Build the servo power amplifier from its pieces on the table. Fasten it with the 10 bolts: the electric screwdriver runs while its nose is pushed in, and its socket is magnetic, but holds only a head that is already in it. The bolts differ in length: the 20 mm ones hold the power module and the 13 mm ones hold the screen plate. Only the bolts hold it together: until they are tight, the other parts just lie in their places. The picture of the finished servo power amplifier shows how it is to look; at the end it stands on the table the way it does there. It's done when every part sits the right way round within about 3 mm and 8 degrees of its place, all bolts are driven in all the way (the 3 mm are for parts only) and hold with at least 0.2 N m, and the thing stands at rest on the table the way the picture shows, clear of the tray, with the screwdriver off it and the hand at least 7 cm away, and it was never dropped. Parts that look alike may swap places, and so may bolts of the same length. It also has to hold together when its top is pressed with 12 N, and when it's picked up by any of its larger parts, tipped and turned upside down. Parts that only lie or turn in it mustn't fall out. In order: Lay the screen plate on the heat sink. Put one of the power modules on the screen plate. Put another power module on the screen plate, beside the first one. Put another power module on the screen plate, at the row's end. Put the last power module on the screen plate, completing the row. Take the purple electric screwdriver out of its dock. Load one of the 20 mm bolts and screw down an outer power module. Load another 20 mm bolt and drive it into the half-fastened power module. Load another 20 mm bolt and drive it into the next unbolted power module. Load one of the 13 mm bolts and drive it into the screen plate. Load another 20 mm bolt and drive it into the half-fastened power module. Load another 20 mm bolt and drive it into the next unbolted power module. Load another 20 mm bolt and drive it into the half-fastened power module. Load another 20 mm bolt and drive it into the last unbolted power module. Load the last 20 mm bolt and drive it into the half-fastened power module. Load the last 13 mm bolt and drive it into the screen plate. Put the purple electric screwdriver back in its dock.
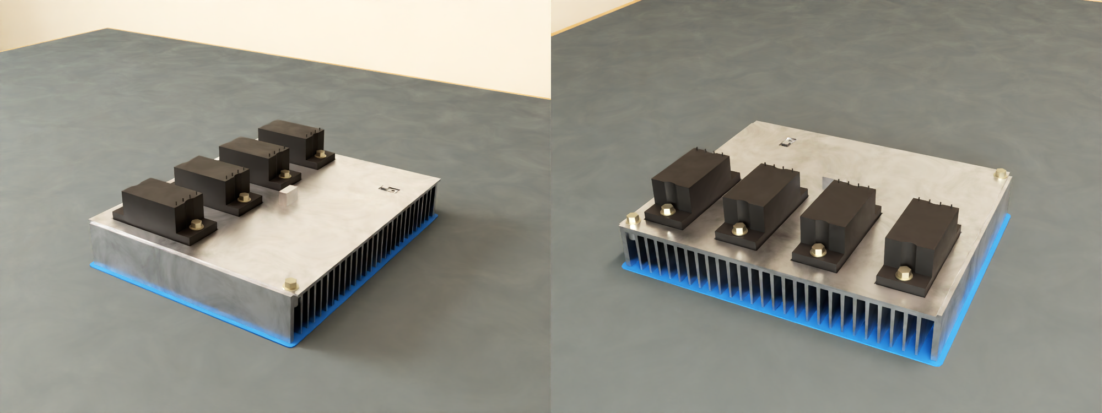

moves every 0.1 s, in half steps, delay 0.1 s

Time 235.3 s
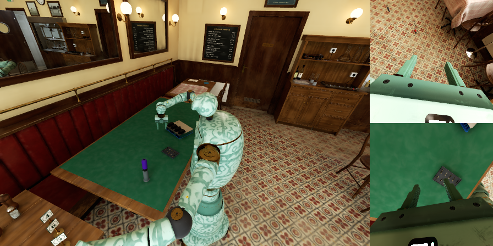C531 R451697542501600501599499516060e511626578 L454686264544571445422500438070e498638317

R482488400499468501500 Le500502500
R480488399499470501500e436484451
R480486399499470499500 Le501506499
R480482399499468501500e439482440
R486490401500468500500 Le501506499
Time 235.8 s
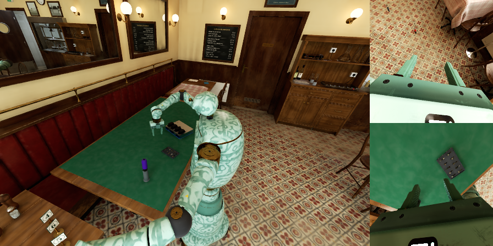C531 R445694514500600501590499545060e493621565 L453686264544571445422500438070e497637317

R486486401499468501500
R484492403497470500500
R482488403497470500500
R487492403500468500500
R484492403500468500500
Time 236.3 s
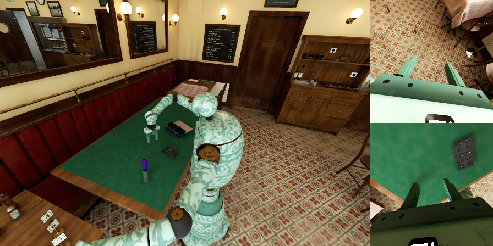C531 R441691487500600501572499569060e478619547 L454686264544571445422500438070e498638317

R479490403499470501500
R480490404499470501500
R483488404499468501500
R486492410499472501500
R485502423499478501500
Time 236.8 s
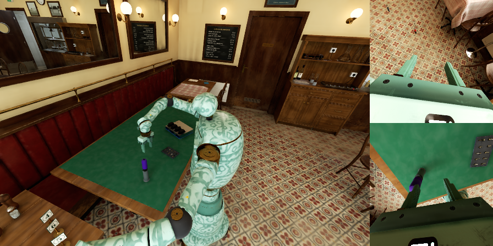C531 R436689460500600501548499588060e469619522 L454686264544571445422500438070e498638317

R486510445499484501500
R489516465499490501500
R494516483
R498514496500498500500
R501508501
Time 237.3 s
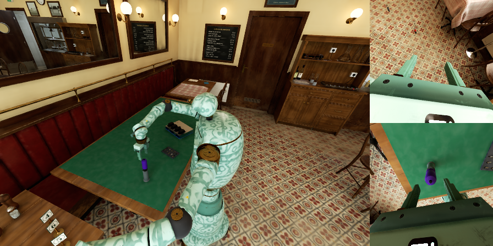C531 R433691446500600501536499593060e467622508 L454686264544571445422500438070e498638317

hold
hold
hold
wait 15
R500502500
R500508500
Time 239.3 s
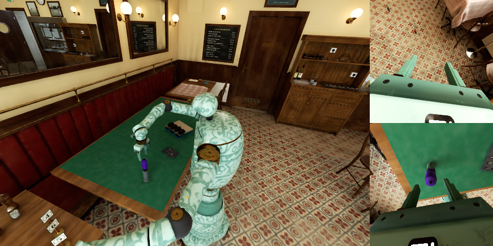C531 R433692446500600501536499593060e467622508 L454686264544571445422500438070e498638317

R500516500
R500524497
R501536496
R503548494
R503556497
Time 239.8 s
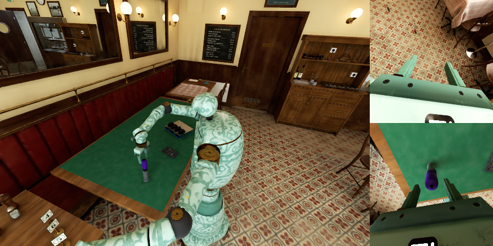C531 R433700445500600501536499593060e467626507 L454686264544571445422500438070e498638317

R501556499
R500550500
R501542501
R501532501
R501520501
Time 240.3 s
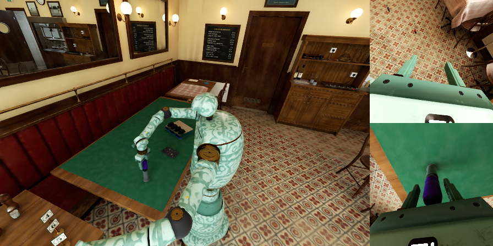C531 R433714445500600501536499593060e466635505 L454686264544571445422500438070e498638317

R501510501
hold
hold
R501498501500500500460
R501498501500500500460
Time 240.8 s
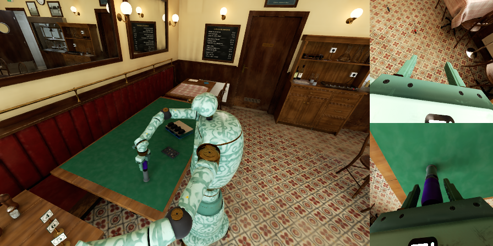C531 R433716445500600501536499593059e466637505 L454686264544571445422500438070e498638317

R501498499500500500460
R501500499499500501490
R501500499499500501490
R501500499500500500490
hold
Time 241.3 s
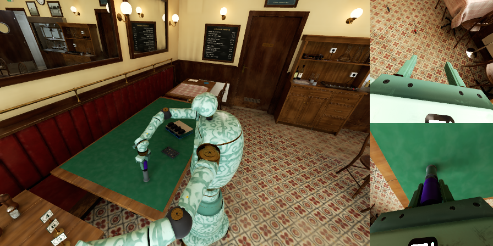C531 R433716446500600501536499593037e466637506 L454686264544571445422500438070e498638317

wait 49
R501498499
R500494500
R501488501
R501474501
R501464501
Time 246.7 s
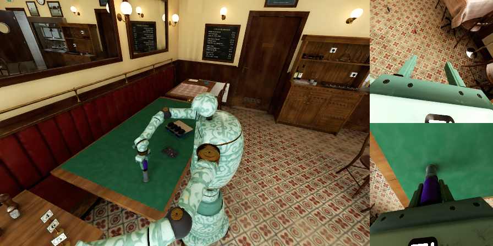C531 R433714445500600501536499593037e466636506 L454686264544571445422500438070e498638317

R501448501
R503438500
R501430499
R501424499
R501420499
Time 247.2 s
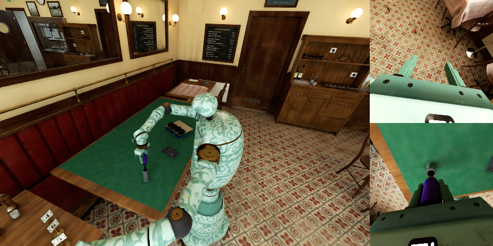C531 R433699445500600501536499593037e467627507 L454686264544571445422500438070e498638317

R501424499
R503434500
R503446503
R502462504
R500474503
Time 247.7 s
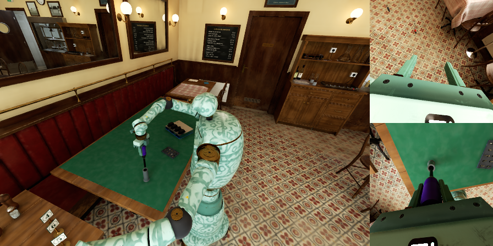C531 R434682445500600501536499593037e469616508 L454686264544571445422500438070e498638317

hold
hold
hold
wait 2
B500499499
B499493495
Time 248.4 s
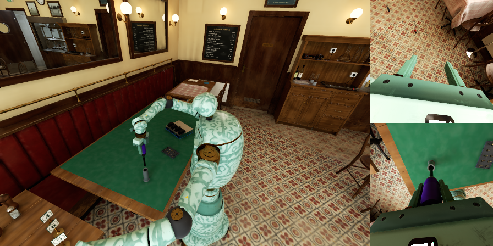C531 R433680446500600501536499593037e469614508 L454686264544571445422500438070e498638317

B498482489
B496470481
B494460474
B493451469
B492445465
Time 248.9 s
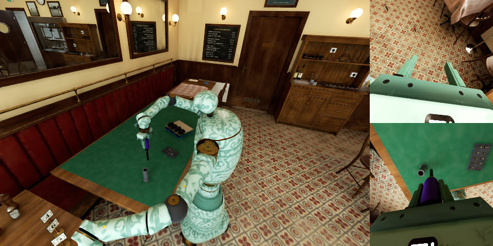C531 R437680464500600501541499591037e476614524 L447686282541571443419500442070e494638332

R503496503 B492443463
B491442462
B491444464
B493449467
B494456472
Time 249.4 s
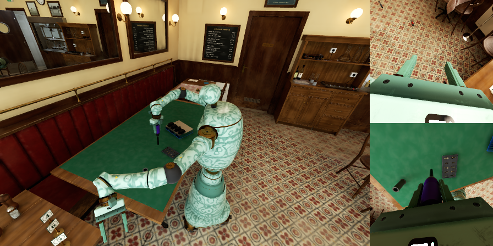C531 R449680511500600501553500585037e496614564 L434685328533571437411500454070e487638371

B495465478
B497477485
B499489493
hold
hold
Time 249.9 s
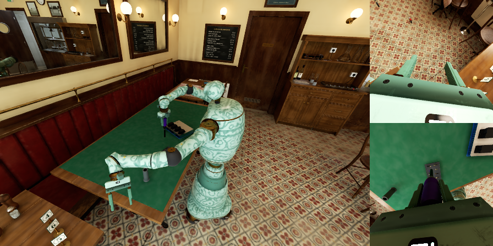C531 R459679534500600500559500581037e509614584 L430685353528571435408500460070e486638392

hold
hold
hold
hold
hold
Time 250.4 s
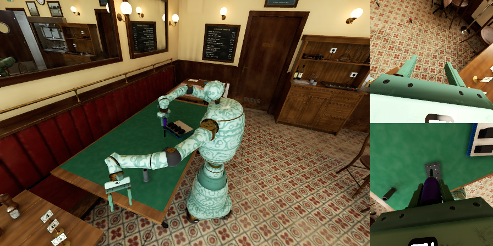C531 R458680533500600501559499581037e509614584 L430686353528571435408500460070e486638392

hold
hold
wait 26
R501496501
R497494509500504500500 L505500510501502499500
R495490520500508500500 L509500522504504498500
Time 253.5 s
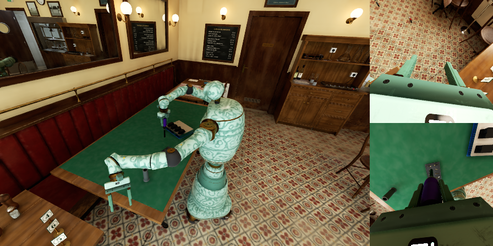C531 R458680533500600501559499581037e509614584 L430686352528571435408500460070e486638392

R493484537500514500500 L514500543507504498500
R487480554500522500500 L517502566511506497494
R484480573500528500500 L522502587513510495500
R481484584500532500500 L527502600514512494494
R479490590501534501500 L528504604517512494500
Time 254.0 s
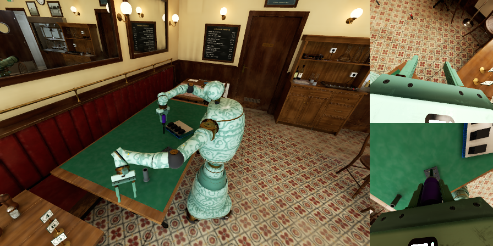C531 R455676545500600501572499570037e512613590 L434687367526575439406505467064e491638389

R479494590501534501500 L531506601517512494495
R479498590500534500500 L528506598517512494500
R477502588500534500500 L525508598517512494494
R477506586501534501500 L527512600517512494500
R481508584501534501500 L530514600515512495495
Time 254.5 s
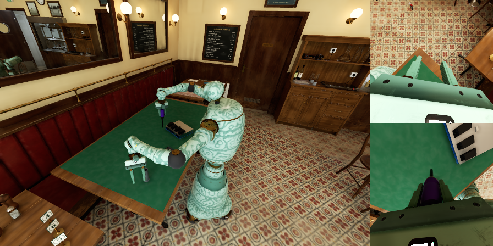C531 R449676570501600500590499543037e515614599 L441688394522582447403513480047e492637388

R485506574500530500500 L531514598515512495500
R488502563500526500500 L531512601517514497495
R490500546501518501500 L531512601517514497500
R494498530501512501500 L533512602515514495494
R498496514 L530514602515514495500
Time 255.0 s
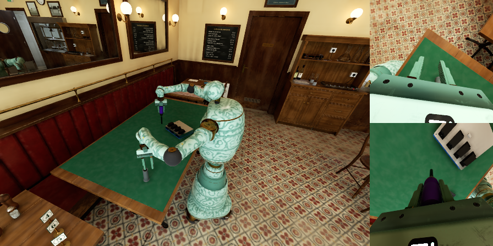C531 R444678589501600500598499518037e515618601 L449692422518588456402518496037e487636392

R499496504500502500500 L527516603517514497495
L527516600516516498500e464500538
L528514598516516498494
L528514601516516498500
L530516602517516500494
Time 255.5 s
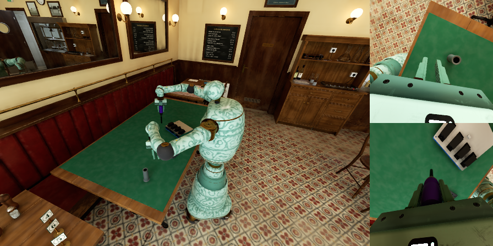C531 R443678591501600501599499515037e515618601 L456696449514593466403520512020e477637402

L530518602517516500500
L528520604516516501500
L528524601514516500500
L525528598514516500500
L525528598516516501500
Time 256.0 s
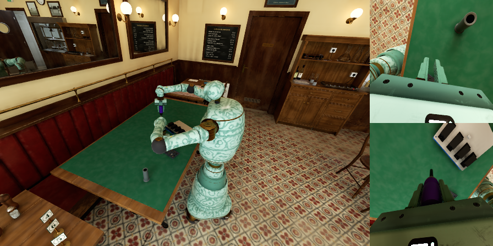C531 R444678591501600501599499515037e515618601 L464702476510596476406517529014e467641419

L528528598514516502500
L528530598514516502500
L528532598516516504500
L525536595516516504500e496550571
L524542594514518502500
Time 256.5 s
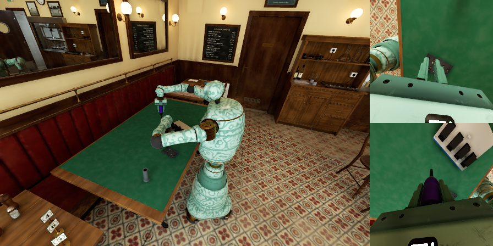C531 R443678591501600501599499515037e515618601 L471710503506599486412512545014e461650439

L524550588513518504500
L524556580514516505500
L520560566513514504500
L514560552510512504500
L508550535509508503500
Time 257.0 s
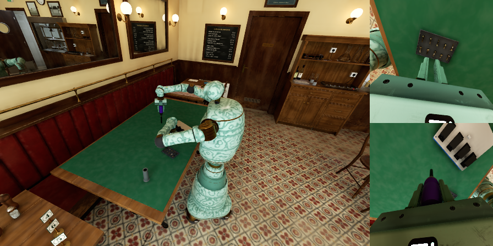C531 R444678591501600501599499515037e515618601 L477724525502600496419504559014e464664456

L506540520506506503500
L505526510
L500516503
hold
hold
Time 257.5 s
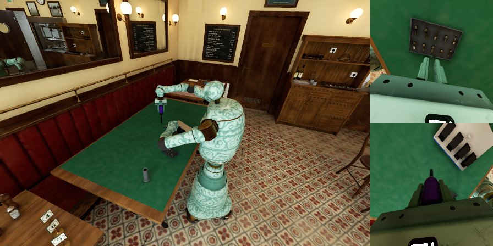C531 R444678591501600501599499515037e515618601 L478734530500600500422501563014e468672459

hold
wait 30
L501500499
L503504497500502500500
L501512496500506500500
L500524494500512500500
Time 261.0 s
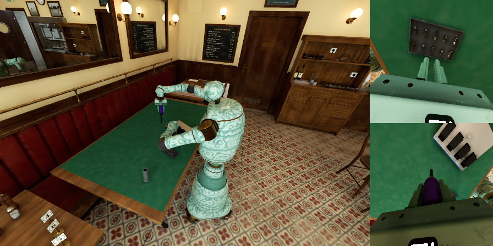C531 R443678591501600501599499515037e515618601 L478735530500600500423500564014e468672459

L498536493500516500500
L500542494501514501500
L501544496501512501500
L501536496e517526497
L503528497500502500500
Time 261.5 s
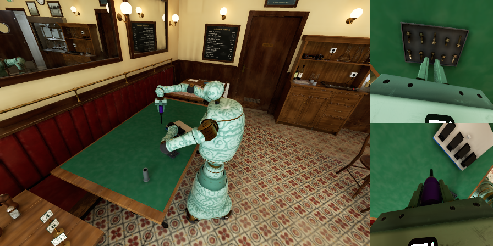C531 R443678591501600501599499515037e515618601 L477746529500600500431500573014e471678458

L501518499
L500512500
L501508501
L501506501
hold
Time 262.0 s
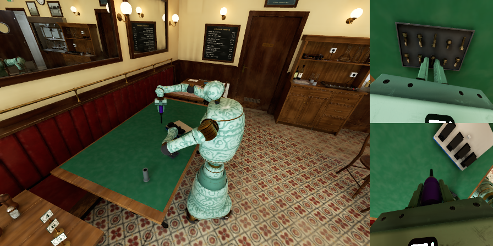C531 R444678591501600501599499515037e515618601 L477750529500600500432500573014e473681458

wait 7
L501502499
L501500499500500500494
hold
hold
hold
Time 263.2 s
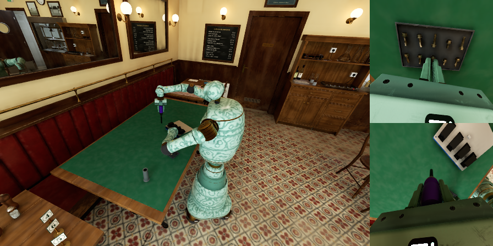C531 R444678591501600501599499515037e515618601 L477750529500600500432500573006e473681458

hold
L500498500
L499498499
L498498496
L498498496
hold
L499500499500500500494
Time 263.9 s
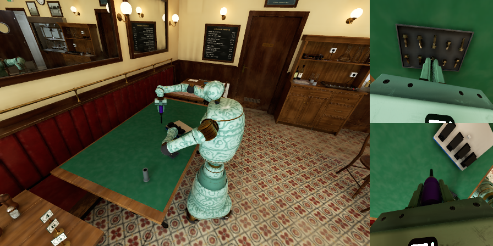C531 R443678591501600501599499515037e515618601 L477749528500600500432500573006e473681457

hold
hold
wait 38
R504496493 L501496499
R508494480 L500490500
R513494460 L499480501501502501500
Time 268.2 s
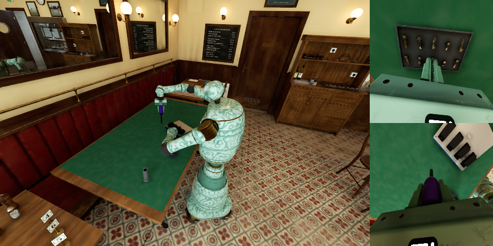C531 R444678590501600501599499515037e515618601 L476749528500600500432500573004e473681457

R515496440 L499472501502502504500
R522496422 L496466502500506511500
R528496406 L492464503499512521500
R533502401 L487466507501518531500
R531512403 L485468510501522540500
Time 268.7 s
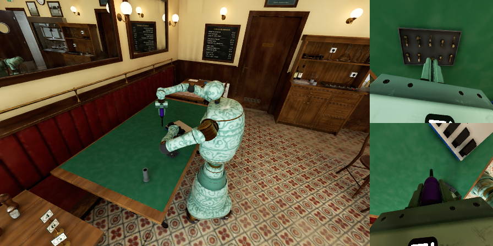C531 R448678572500600501599499515037e515615600 L475742529491600501436494577004e470677457

R526518412 L479470513498526545500
R522522424 L476474516496526548500
R515520446 L476478519493524548500
R510516466 L476478519492524550500
R508508483 L475480521489522550500
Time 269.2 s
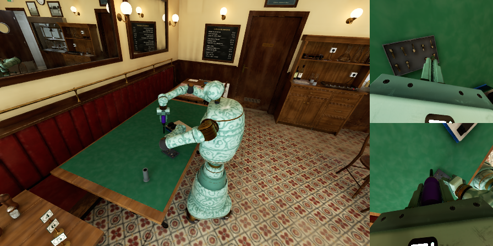C531 R455683551501600501599499515037e512617594 L469734533452588505463474589004e470674464

L472482523487520548500
L471484525486520550500
R500496500 L474484522483518550500
L475486521483516550500
L475488521483514550500
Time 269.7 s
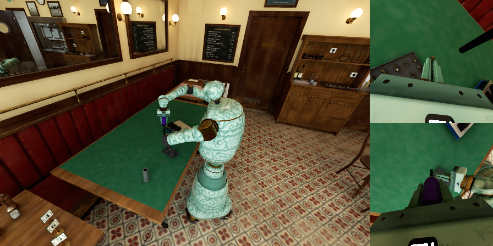C531 R455684548501600501599499515037e511618593 L461730539419558508493476597004e473675474

L478490520482510549500
L482490522480508547500
L485488519483508539500
L488488513488506530500
L492492506492502520500
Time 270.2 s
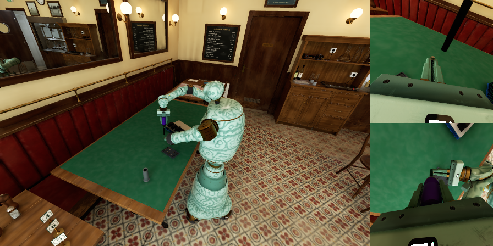C531 R455684548501600501599499515037e511618593 L455726545402519511510495599004e480679484

L499494501495500511500
L500494500
hold
hold
hold
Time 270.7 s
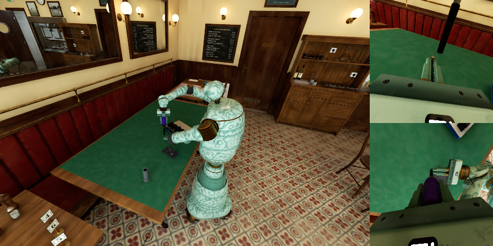C531 R455684548501600501599499515037e511618593 L454725546401510511511500599004e482680486

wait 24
L503498500
L503492506
L502484510
L500484511
L502486510
L503488506e497490509
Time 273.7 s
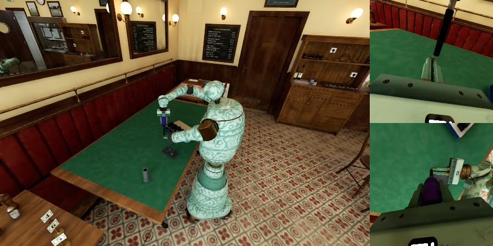C531 R455684548501600501599499515037e511618593 L454722548401510511511500599004e481679487

L501490501
L501492501
L501490501
L501490501
L501488501
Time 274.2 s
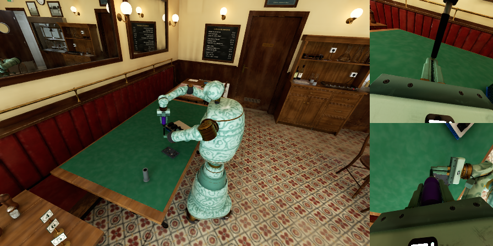C531 R455684548501600501599499515037e511617593 L454721548401510511511500599004e481677488

L500488500
L500488500
hold
hold
hold
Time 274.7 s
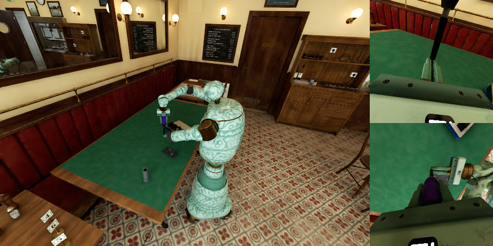C531 R455684548501600500599499516037e511617593 L454719549401510511511500599003e480677487

hold
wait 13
L501496499500500500517
hold
hold
hold
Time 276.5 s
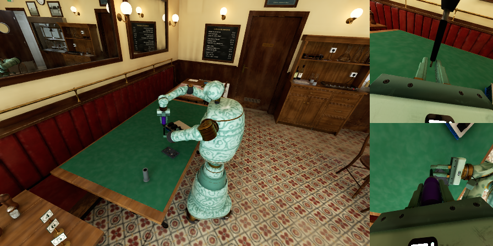C531 R455684548501600501599499515037e511617593 L454718549401510511511500599020e480676487

hold
L506500500
L511502500
L523504499
L531504496
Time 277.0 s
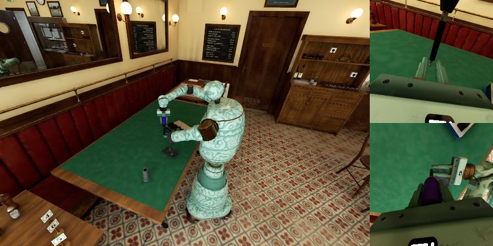C531 R455684548501600501599499515037e511618593 L455719549401510511511500599020e480677487

R507494507 L537506490503500494500
R516494518 L535506486508498486495
R531494532 L533504482515496476500
R547494544 L531504479519494466500
R558492558 L526504475521492457505e488508464
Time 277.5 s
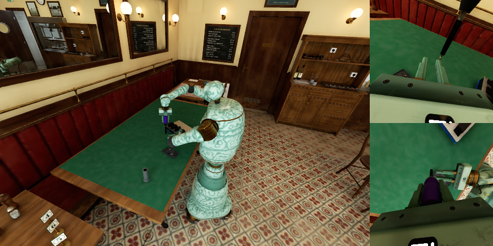C531 R460684554500600501599500515037e514617598 L465721545403524511509490599020e483684482

R567488569 L522508474523488453500
R570486574 L522510474523484450500
R572486576 L523512472520482450500
R572486576 L525514471520480450500e495508462
R572488579 L528514474518478451500
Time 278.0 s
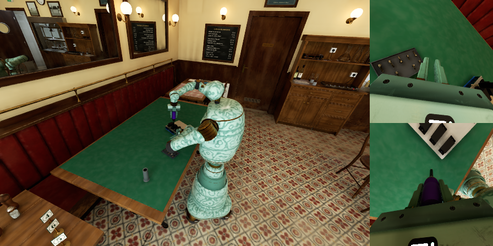C531 R478681573500600500599500515037e530613618 L471724538423563508486471595015e480687471

R570494580 L528516474516476451500
R570502580 L525518474514476450500
R566508570 L525520474511474450500
R561512560 L523520475507472452500
R551522548 L523522478506470453500
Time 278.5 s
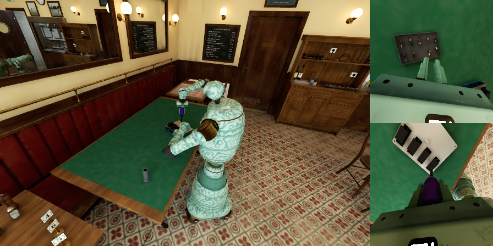C531 R497682593500600500599500515037e553614634 L478729531458591504451473583015e480689461

R539532534 L524526481504470452500
R525536518 L519530485502472458500
R509532505 L514530488500476465500
R501522501 L510530493499484475500
R501512501 L507528498500492486500
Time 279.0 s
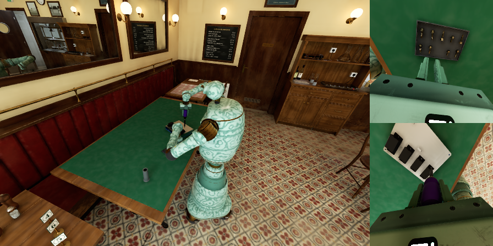C531 R504691600501600500599499515037e563620638 L483737527496600501425496566015e481691455

R503504500 L506520500501496493500
R503500500 L504512498
L501506499
hold
hold
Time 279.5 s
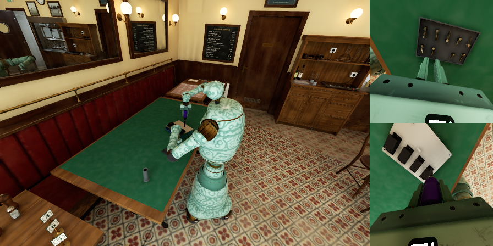C531 R504692600501600500599499515037e563621638 L484741527501600501423500564015e483693454

hold
hold
hold
hold
hold
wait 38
